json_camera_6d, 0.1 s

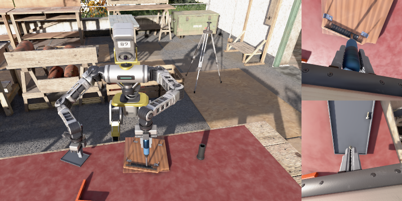R -419 326 1282, 0 85 53, 12 -53 84, 2. L -24 239 1152, 1 84 54, 100 -2 1, 32. Base. Camera 1005, 0 -85 -53
{"right": {"position": [-0.419, 0.326, 1.282], "rotation": [-0.993, -0.067, 0.101, 0.122, -0.529, 0.840], "gripper": 0.002}, "left": {"position": [-0.024, 0.239, 1.152], "rotation": [-0.020, -0.537, 0.843, 1.000, -0.016, 0.013], "gripper": 0.032}, "base": [0.000, 0.000, 0.000]}

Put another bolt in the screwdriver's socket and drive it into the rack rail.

{"right": {"position": [-0.412, 0.311, 1.275], "rotation": [-0.998, 0.055, 0.018, -0.014, -0.532, 0.847], "gripper": 0.000}, "left": {"position": [-0.024, 0.238, 1.152], "rotation": [-0.020, -0.538, 0.843, 1.000, -0.016, 0.014], "gripper": 0.022}, "base": [0.000, 0.000, 0.000]}
